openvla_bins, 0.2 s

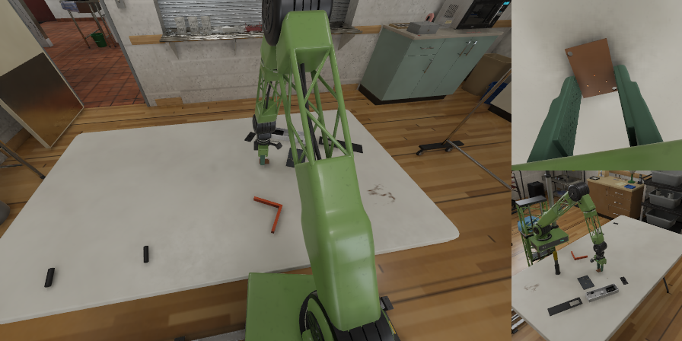R 35 -49 1033, 0 66 75, 0 75 -66, 35. Base. Head 2 48. Camera 747, 0 -67 -74

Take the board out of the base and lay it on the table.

128 129 129 128 128 128 70 128 128 128 128 128
